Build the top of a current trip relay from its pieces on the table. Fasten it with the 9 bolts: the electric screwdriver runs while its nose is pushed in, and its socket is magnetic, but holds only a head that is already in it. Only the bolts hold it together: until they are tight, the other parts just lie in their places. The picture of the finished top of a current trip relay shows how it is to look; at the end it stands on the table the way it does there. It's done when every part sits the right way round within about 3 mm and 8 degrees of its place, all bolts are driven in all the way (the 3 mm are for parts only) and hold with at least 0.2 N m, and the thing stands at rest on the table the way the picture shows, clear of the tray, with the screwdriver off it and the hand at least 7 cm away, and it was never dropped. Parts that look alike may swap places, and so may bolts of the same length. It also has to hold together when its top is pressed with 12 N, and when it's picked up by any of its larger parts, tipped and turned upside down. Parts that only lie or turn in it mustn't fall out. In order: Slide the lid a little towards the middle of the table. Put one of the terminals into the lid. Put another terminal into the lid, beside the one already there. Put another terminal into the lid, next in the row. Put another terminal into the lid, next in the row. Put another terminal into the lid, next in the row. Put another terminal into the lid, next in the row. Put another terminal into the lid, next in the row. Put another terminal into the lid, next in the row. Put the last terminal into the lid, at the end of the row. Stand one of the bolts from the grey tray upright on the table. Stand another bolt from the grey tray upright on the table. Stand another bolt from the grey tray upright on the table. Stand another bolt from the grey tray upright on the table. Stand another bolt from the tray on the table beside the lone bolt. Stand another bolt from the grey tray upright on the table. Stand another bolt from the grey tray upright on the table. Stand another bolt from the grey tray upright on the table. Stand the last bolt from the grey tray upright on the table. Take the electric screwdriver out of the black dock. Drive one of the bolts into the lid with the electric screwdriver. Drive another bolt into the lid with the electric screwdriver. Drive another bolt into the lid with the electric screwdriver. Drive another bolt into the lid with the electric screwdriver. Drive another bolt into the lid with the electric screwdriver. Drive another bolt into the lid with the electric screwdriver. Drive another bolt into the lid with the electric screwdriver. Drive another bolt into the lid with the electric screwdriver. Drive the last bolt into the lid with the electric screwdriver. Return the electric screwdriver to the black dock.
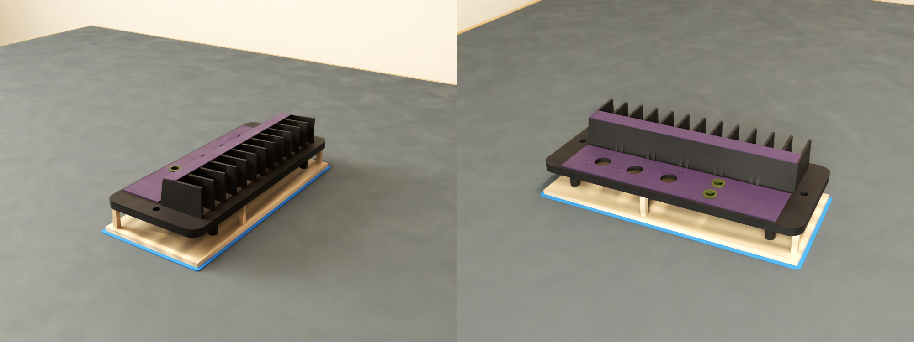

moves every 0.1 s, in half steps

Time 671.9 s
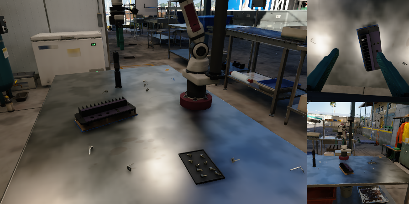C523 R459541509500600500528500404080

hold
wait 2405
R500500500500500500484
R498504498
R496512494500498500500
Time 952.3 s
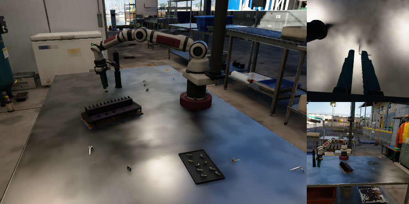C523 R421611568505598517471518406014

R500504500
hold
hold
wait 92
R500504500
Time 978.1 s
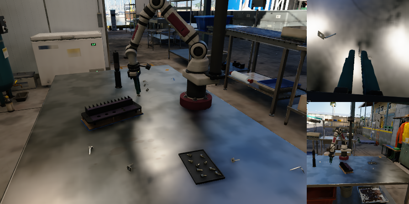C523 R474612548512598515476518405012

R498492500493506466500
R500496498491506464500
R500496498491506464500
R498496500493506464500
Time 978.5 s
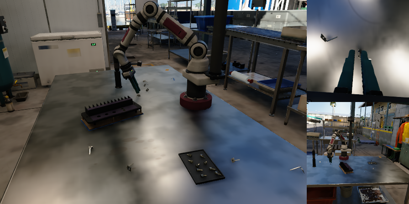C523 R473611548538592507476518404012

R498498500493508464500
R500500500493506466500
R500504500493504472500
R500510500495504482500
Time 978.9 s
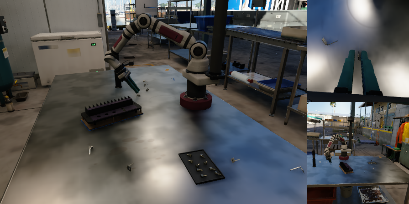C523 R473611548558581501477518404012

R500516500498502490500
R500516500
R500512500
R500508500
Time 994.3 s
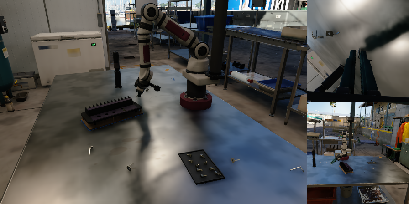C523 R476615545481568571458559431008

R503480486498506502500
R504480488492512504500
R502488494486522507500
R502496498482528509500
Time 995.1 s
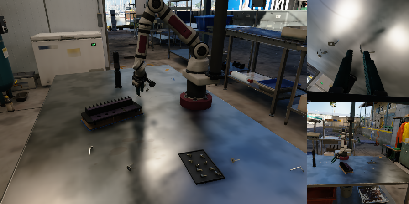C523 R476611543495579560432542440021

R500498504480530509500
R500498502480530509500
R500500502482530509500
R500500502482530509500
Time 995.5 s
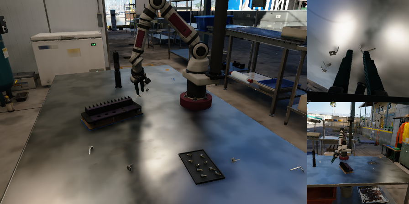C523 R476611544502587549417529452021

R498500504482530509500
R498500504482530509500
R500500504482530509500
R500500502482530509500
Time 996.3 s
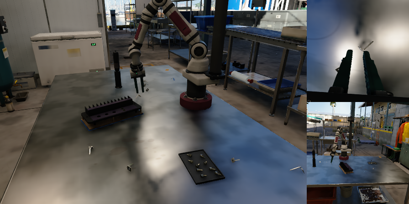C523 R477611546506598521401508489021

R498500502482530509500
R500500502482530509500
R500500504482530509500
R500498504482530509500
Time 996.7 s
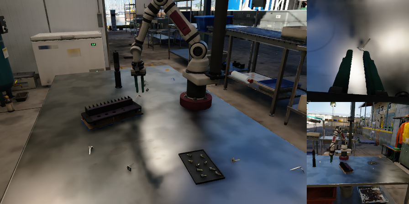C523 R477611547502600507401502511021

R500498502482530509500
R500500502482530509500
R498500502482530509500
R500500502482530509500
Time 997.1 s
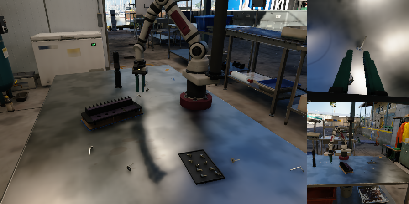C523 R477610547497600495405499531021

R500500502482530509500
R500500502480530511500
R500500502480530511500
R500500504482530509500
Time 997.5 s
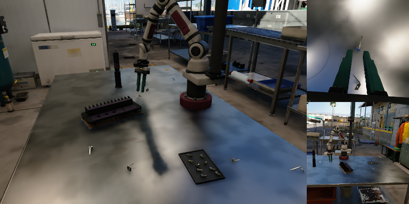C523 R477610548486597482416498554021

R500500504484528507500
R498506502486524507500
R498512502490516506500
R498516502494508504500
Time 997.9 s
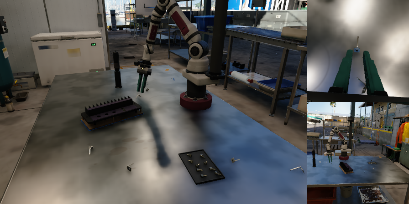C523 R477612549477594475426500568021

R498514502498504500500
R500510500
R500506500
R500504500
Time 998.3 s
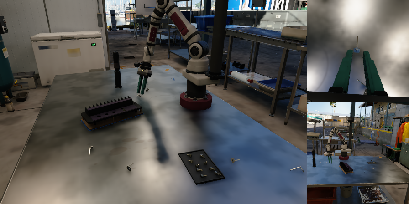C523 R477614549477594475428501569021

hold
hold
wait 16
R500502500
R500506498500498502500
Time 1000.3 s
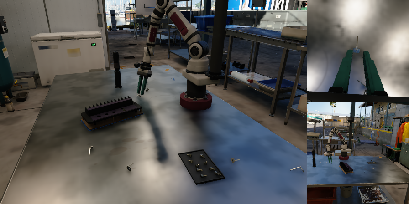C523 R476615549477594475428501569021

R502508498500496502500
R504510498
R502510498
R500510498
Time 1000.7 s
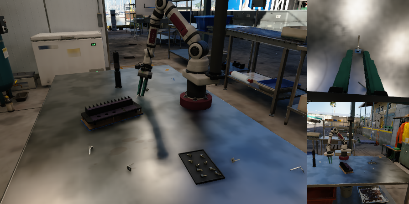C523 R477617548476594474427500568021

R500506500
R500504500
hold
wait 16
R502500500
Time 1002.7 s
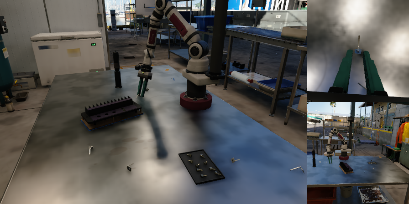C523 R477618548476594474426500568021

hold
hold
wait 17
R500502500500500500497
hold
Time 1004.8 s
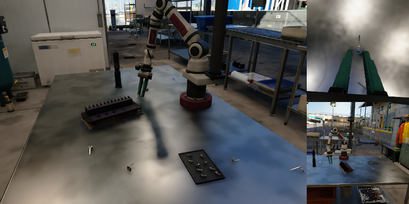C523 R477618548476594474426500568021

hold
R500502500500500500497
hold
R500502500500500500497
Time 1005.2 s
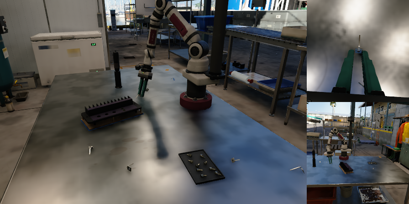C523 R477618548476594474427500568016

hold
R498502502500500500497
hold
R498502502500500500497
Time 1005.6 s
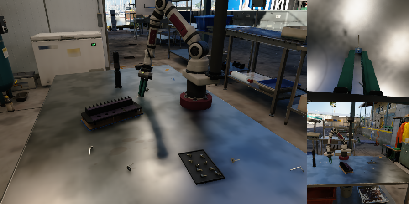C523 R477618548477594474426501568013

hold
R498502500500500500497
hold
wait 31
R498500500
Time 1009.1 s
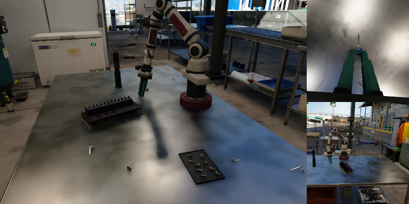C523 R477618548477594474427501568013

R500496500
R500488500502498502500
R498476498502496502500
R496468492502492500500
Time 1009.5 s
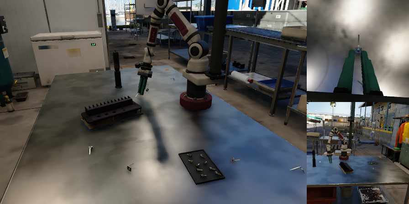C523 R477614548477594474425499566013

R491466482506482498500
R487470472508472500500
R483476467510468500500
R481480465510466500500
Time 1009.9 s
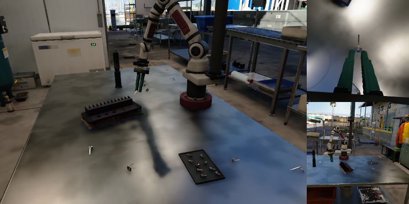C523 R474608543482595476415496552013

R481482465510464500500
R481480465510464500500
R481480467510464500500
R479480467510464500500
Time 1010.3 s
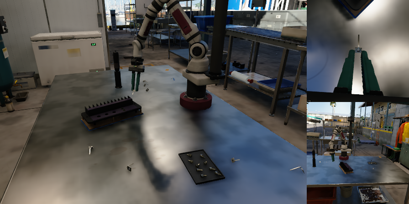C523 R469604535489598481403493524013

R481480463510464500500
R483482463510464500500
R483482463510464500500
R481482465510464502500
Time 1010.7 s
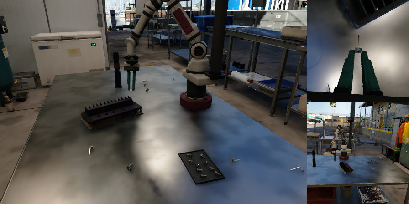C523 R465600526494599487400493496013

R481482465510464502500
R481482465510464500500
R481480463510464500500
R483480463510464500500
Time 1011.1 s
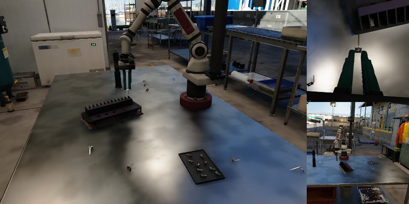C523 R461595518496600494405495469013

R485486465510466500500
R485496469510468500500
R489512474508476500500
R495524482504484500500
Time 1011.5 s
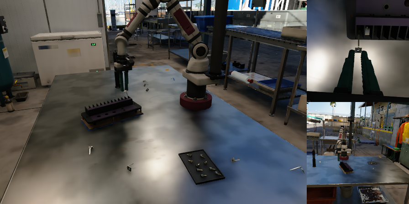C523 R458596512497600501414498450013

R502528490
R504524494
R502520496
R500516498
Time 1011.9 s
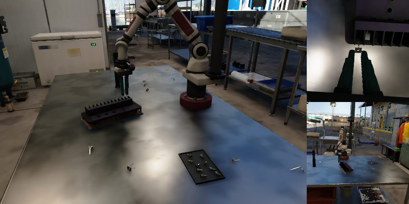C523 R459601511497600501415498448013

R502512498
R502510498
R500506500
R498504500
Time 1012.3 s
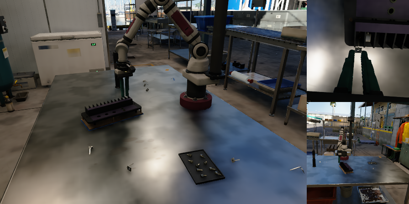C523 R459603511497600501415498448013

hold
R500502498
hold
R500502500
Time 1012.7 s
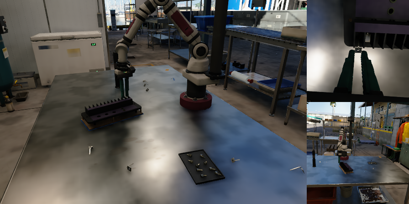C523 R459603510497600501414498448013

hold
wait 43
R500500498
R502502496
R504502494
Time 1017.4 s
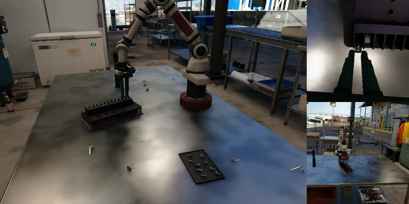C523 R459604510497600501414498448013

R504502496
R502502498
hold
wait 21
R500502500
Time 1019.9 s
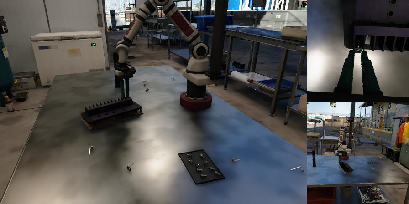C523 R459604509497600501415498448013

hold
R500502500
hold
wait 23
R502502498
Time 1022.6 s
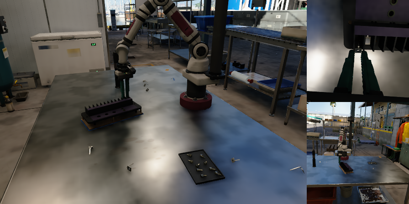C523 R459605509497600501415498448013

hold
R502504498
hold
R502504498
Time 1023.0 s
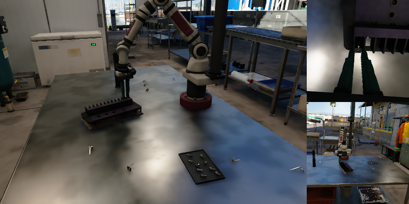C523 R460605509497600501414498448013

hold
R500504498
hold
R502504498
